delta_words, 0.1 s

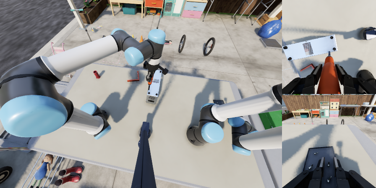R 780 809 307, 14 47 87, 99 0 -16, 22. L 69 517 417, 0 100 -1, -43 -1 -90, 42. Camera 846, 0 87 49, 100 0 0

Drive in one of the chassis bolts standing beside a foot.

R right 0 L right 2 near 1 tipaway 0 close 10
